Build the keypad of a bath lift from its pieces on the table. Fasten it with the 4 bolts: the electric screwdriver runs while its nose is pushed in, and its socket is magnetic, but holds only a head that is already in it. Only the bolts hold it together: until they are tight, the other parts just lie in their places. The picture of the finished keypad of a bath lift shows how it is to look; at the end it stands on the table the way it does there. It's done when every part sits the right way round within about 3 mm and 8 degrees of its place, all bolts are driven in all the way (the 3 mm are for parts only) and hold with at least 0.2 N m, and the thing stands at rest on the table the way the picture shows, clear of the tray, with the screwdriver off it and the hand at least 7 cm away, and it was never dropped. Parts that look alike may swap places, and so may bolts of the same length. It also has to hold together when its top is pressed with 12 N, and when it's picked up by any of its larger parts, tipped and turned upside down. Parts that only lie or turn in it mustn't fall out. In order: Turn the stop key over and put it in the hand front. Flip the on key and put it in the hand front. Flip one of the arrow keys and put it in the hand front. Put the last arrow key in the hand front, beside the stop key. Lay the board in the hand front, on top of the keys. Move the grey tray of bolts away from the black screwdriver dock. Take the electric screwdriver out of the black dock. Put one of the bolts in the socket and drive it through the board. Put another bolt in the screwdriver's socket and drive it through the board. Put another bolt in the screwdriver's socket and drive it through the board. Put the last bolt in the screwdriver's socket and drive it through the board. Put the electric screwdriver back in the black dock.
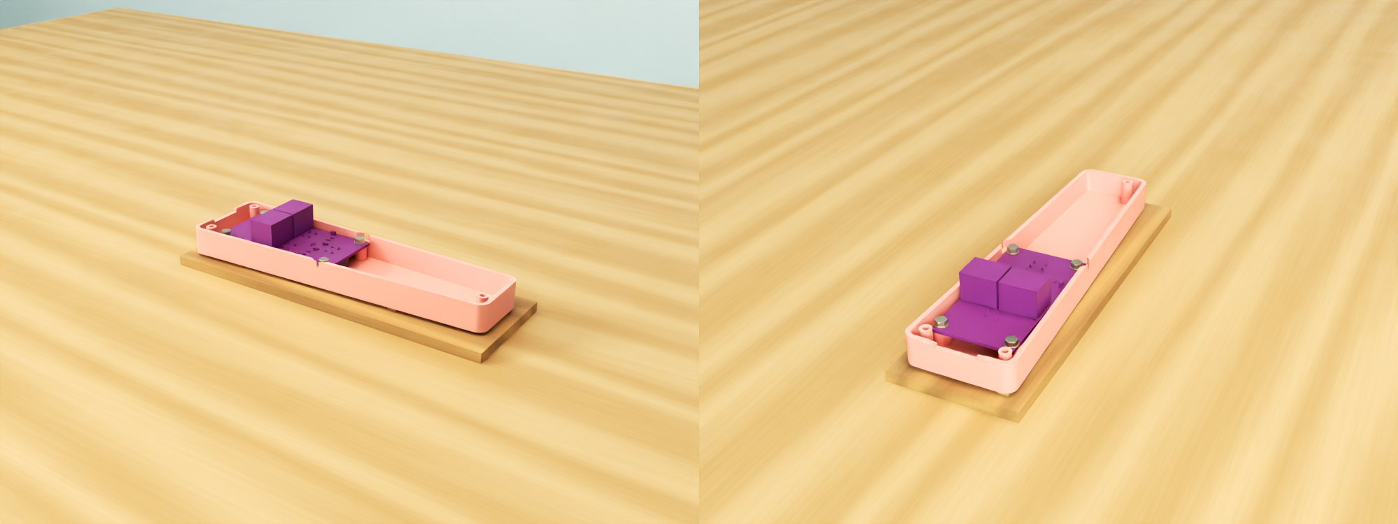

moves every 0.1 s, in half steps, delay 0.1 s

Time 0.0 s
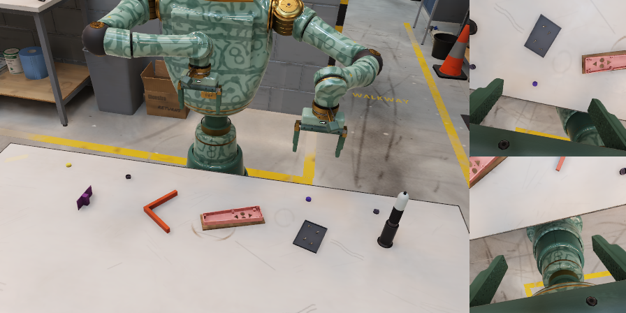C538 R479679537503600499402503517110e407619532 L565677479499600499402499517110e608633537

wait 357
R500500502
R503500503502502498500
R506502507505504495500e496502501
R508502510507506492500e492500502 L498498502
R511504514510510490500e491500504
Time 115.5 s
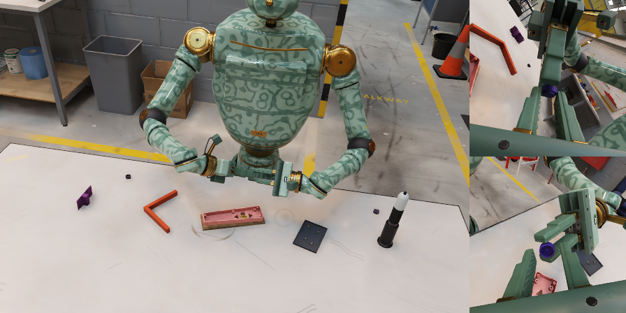C538 R520712493586544526549444433032e438696544 L520711497404503526517429569019e622711536

R500500502500500500496
hold
R500500500500500500496
hold
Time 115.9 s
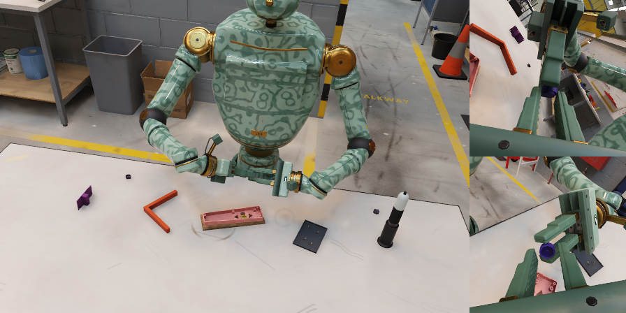C538 R520712493586544526549444433024e438696544 L520711497404503526517429569019e622711536

R500498500500500500496
hold
R500500502500500500496
R500500502
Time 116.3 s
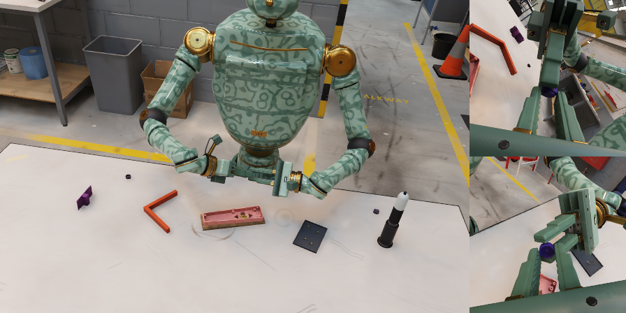C538 R520712493586543526548444433019e438696544 L520711497404503526517429569019e622711536

R500500502500500500496
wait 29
L500498500498500500516
hold
R500498500
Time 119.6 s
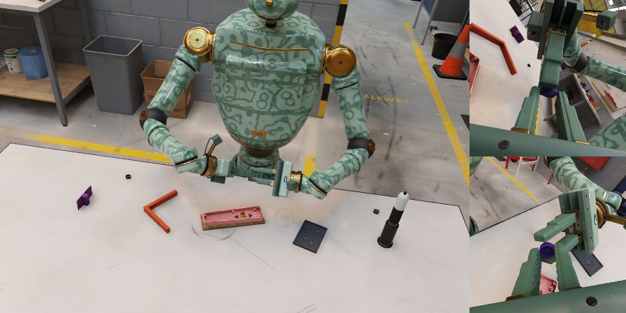C538 R520712493586543526549444433019e438696544 L520711497404503526517430569035e622711536

hold
L502500502
L504500501
L512498497
L525496493
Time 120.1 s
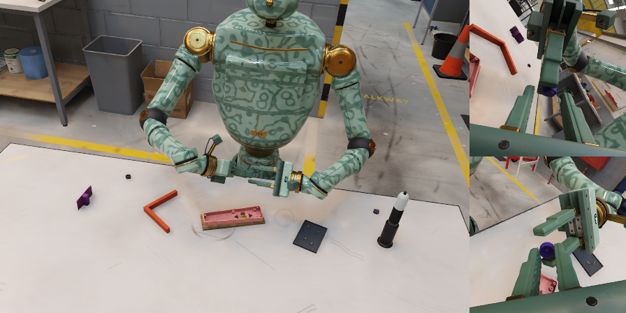C538 R520712493586543526548444433019e438696544 L521711496404503526517430569035e622711536

R500502500497500503500 L541498491500500498500
R500506498491498508500 L556502492498502492500
R501512496484494514500 L569504496495504485500
R501520494476488522500 L575508498488506474500
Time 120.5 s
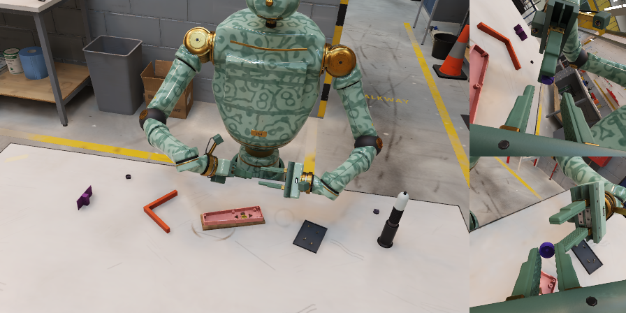C538 R520714493583549525553443437019e438695543 L532712495404509527513430570035e631707536

R500526490470484531500 L580514501482510463500
R500530490465482536500 L582520503478512454500
R497532488463478539500 L587522504477514450500
R495532487466476540500 L589522503478514447500
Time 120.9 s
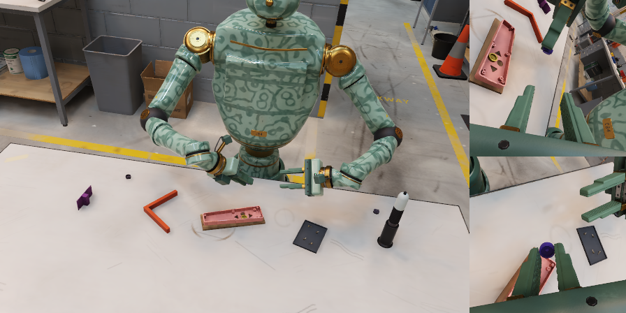C538 R520720490565573520574446459019e441691538 L550716495415542530498440580035e645694533

R493532487468474540500 L592522501478516447500
R495532487468472542500 L592522501478516447500
R495530487470470541500 L591520503480518447500
R493528487474470542500 L593518503480518445500
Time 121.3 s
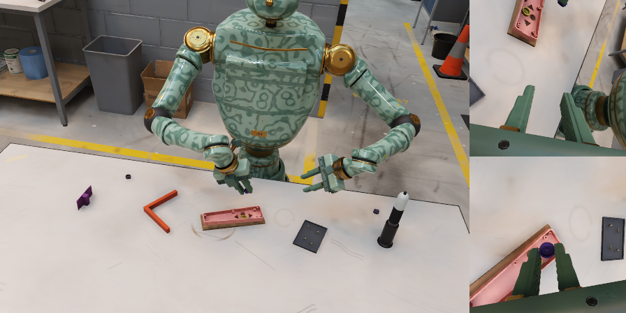C538 R519726487536593512593465488019e446687531 L569721495441575529487455589035e653681530

R493526487479470543500 L595518502480518445500
R493526487480470541500 L593520503482520447500
R493528487483472536500 L595522502484520446500
R496532491488478529500 L598522499484520444500
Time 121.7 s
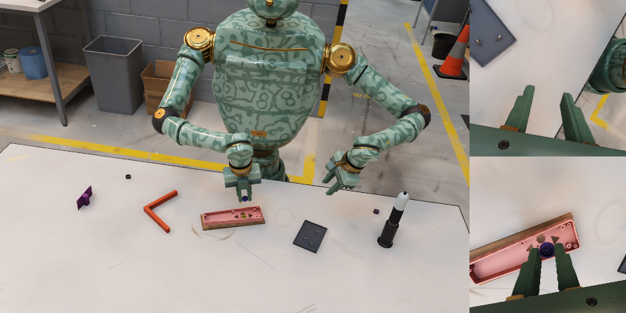C538 R518732484506600502599494512019e454684526 L590725496478595523486473595035e657673529

R497534495492486518500 L598520499484520446500
R500534500496494509500 L598518501486520446500
R500528502 L597518502486520444500
R500520502 L594518500488518443500
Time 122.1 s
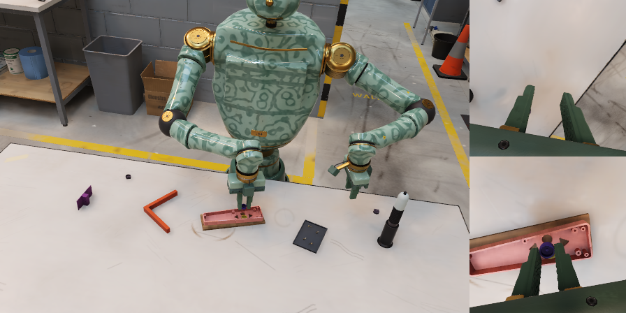C538 R518739484496600499598504518019e458686526 L611730496519597513492488599035e659669530

R498512500 L590518499488518445500
R500504500 L587518498491518447500e499512506
L578522500492516453500
L559530500494512462500
